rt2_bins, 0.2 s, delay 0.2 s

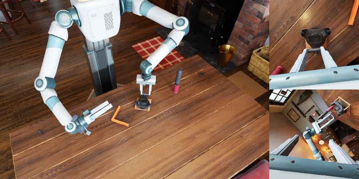R 577 -202 228, -7 98 17, -75 6 -65, 114. L 533 106 115, -1 0 -100, -58 -81 0, 48. Base. Camera 1318 -409 1220, -58 31 -75, 49 87 -2

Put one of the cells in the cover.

0 128 128 128 128 128 128 28 128 127 126 128 128 128 167 128 128 128
